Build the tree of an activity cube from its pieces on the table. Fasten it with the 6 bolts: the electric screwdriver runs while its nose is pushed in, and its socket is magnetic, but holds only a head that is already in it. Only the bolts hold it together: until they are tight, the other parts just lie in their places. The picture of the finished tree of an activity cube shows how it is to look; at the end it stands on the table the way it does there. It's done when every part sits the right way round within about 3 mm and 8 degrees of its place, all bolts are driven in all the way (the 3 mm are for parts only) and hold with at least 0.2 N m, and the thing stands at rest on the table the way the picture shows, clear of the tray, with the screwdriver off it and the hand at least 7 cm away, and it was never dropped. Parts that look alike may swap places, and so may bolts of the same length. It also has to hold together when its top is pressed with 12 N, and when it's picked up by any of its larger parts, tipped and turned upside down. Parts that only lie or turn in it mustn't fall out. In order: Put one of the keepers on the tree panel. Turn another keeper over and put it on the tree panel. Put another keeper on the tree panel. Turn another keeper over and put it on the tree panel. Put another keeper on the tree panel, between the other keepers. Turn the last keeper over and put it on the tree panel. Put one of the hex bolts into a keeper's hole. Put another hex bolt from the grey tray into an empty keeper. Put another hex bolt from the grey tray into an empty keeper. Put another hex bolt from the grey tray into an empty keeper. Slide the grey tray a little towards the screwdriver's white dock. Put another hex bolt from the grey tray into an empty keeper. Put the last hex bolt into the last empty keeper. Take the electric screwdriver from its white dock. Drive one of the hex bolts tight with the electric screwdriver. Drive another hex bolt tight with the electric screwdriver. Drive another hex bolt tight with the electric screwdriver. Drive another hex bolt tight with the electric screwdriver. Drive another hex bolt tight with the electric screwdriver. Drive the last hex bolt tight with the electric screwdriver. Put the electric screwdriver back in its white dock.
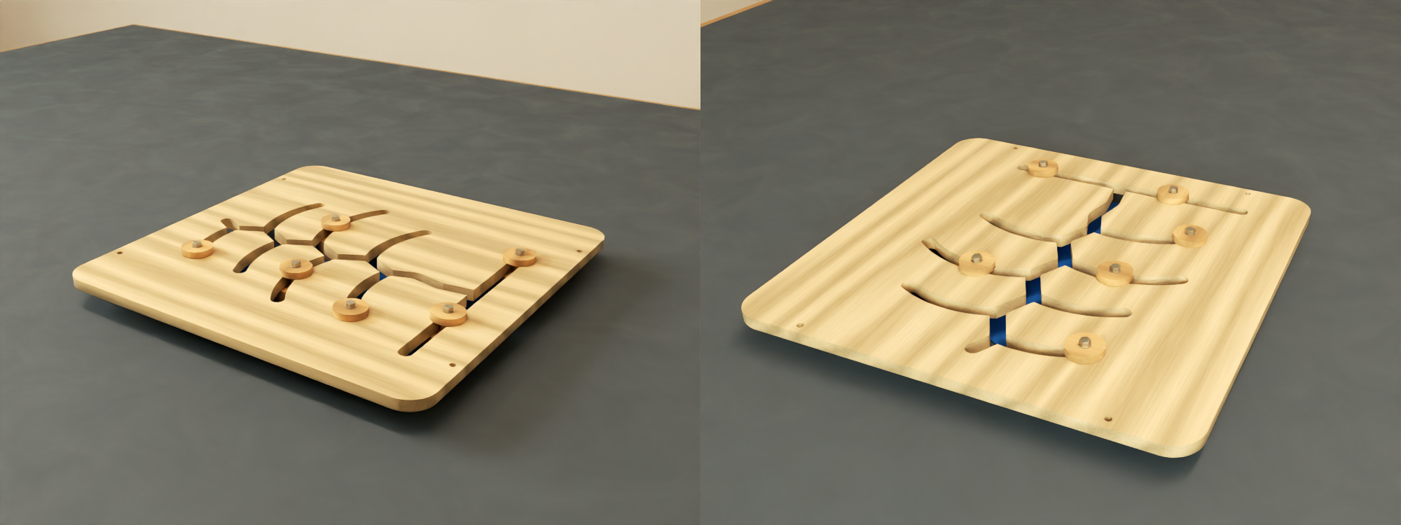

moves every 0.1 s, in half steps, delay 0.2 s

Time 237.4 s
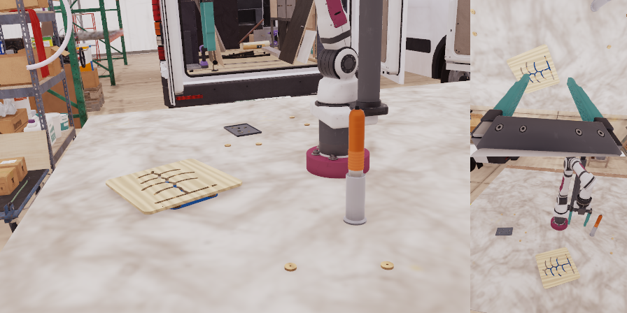C518 R485522513500600499516499401080

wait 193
R501494496
R504490493
R510496479500500503500
R515508463499500504500
R518524450498500506500
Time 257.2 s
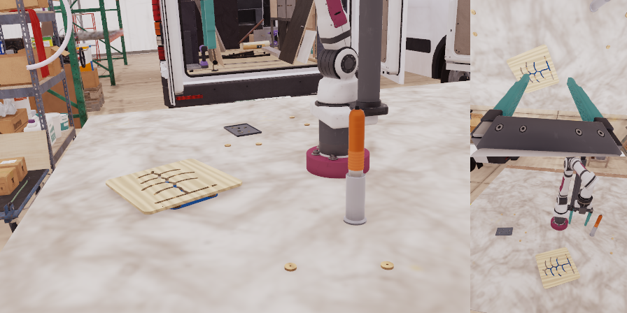C518 R486521511499600499516499401080

R521540441498500509460
R525552433498500509460
R529558425498500509460
R530562424495500509500
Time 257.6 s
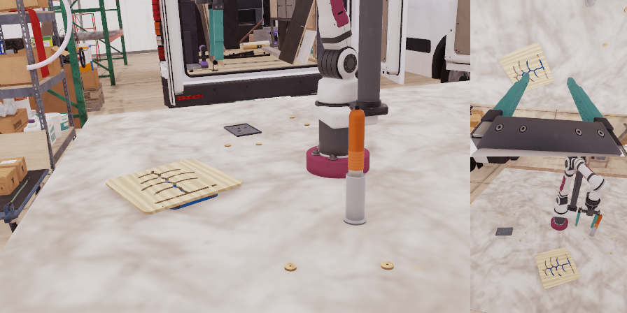C518 R491529499493600499516500401079

R530568424495498509472
R529568425495498509500
R529568425495500509500
R529568428495500509500
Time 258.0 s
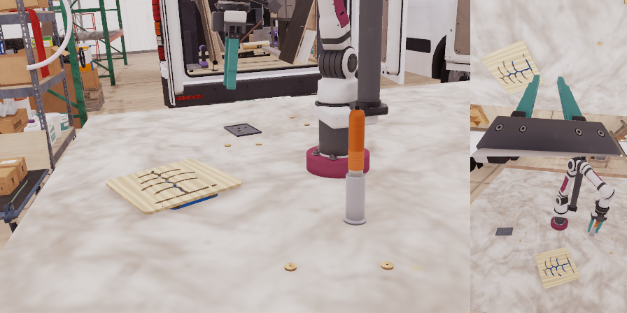C518 R497543482486599498516500401036

R529572428495500509500
R527572428495500509500
R525572430495498509500
R525572430496498507500
